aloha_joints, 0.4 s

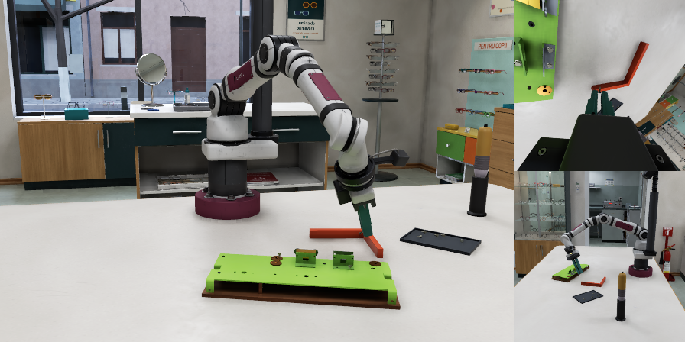R joints -12 63 61 -2 97 72, 413 200 72, -44 38 -82, -86 7 50, 6. Camera 1318 -231 385, -95 22 -20, 23 97 1
[-0.206, 1.096, 1.063, -0.031, 1.689, 1.254, 0.08]

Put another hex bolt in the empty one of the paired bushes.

[0.134, 1.148, 1.107, 0.133, 1.855, 0.627, 0.00]
